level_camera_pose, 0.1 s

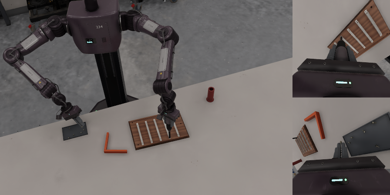R -487 1499 1142, 49 83 -26, -84 53 11, 2. L 26 1405 1055, 0 100 0, -79 1 62, 32. Base. Camera 2324, -5 75 66, 100 7 0
R378875536549583474416553511002 L507851514500600500421501562032 B500500500

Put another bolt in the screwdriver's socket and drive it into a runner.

R383874537559574468419556482000 L507852514500600499421500562000
